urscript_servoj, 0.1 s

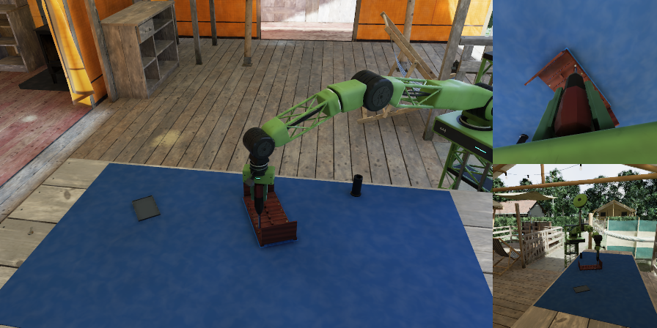R joints 0 71 38 1 71 124, 1180 14 189, 2 2 -100, 83 -56 0, 34. Torso joints 727. Base. Camera 1643 1026 1097, -32 -77 -56, -92 40 -3
servoj([-0.0068, 1.2322, 0.6634, 0.0231, 1.2308, 2.1650])
rq_move(171)
set_torso([0.727])
set_base([0.000, 0.000, 0.0000])

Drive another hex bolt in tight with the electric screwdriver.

servoj([-0.0068, 1.2338, 0.6579, 0.0230, 1.2315, 2.1648])
rq_move(252)
set_base([0.000, 0.000, -0.0001])
